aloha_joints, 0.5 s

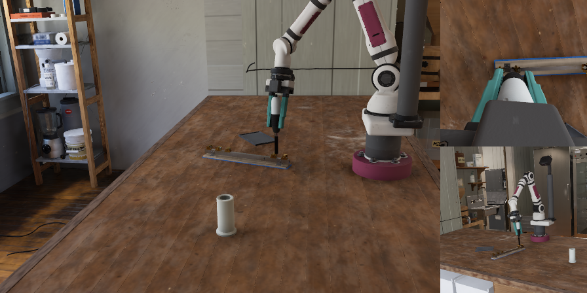R joints 13 15 126 12 46 -110, 324 -13 140, 10 24 -97, 91 -41 0, 30. Camera 206 1356 516, 20 -93 -31, -98 -20 -4
[0.232, 0.261, 2.193, 0.206, 0.794, -1.914, 0.38]

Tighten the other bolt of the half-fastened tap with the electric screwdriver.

[0.236, 0.286, 2.137, 0.182, 0.829, -1.910, 0.00]
